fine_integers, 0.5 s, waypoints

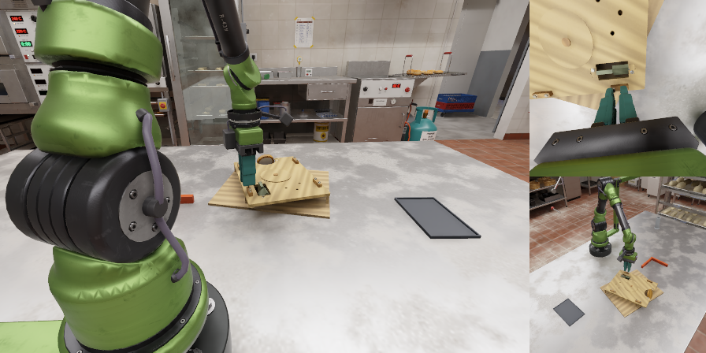R 332 -97 72, 0 0 -100, -96 -29 0, 12. Camera -174 -122 314, 90 -2 -43, -3 -100 -1
33233,-9683,7247,25207,-18688,-21,1204

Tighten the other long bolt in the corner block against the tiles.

33879,-9113,7037,25207,-18689,-24,1204
